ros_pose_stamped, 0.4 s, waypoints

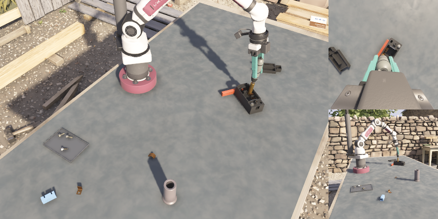R 468 -198 143, 13 -20 -97, -81 -59 1, 30. Camera -66 -1007 880, 13 67 -73, 98 -18 0
pose: {position: {x: 0.4677, y: -0.1984, z: 0.1429}, orientation: {x: 0.885, y: -0.450, z: 0.105, w: 0.059}}
gripper: {position: 0.0303}

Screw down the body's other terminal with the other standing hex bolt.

pose: {position: {x: 0.4714, y: -0.1968, z: 0.1476}, orientation: {x: 0.884, y: -0.452, z: 0.114, w: 0.043}}
gripper: {position: 0.0000}
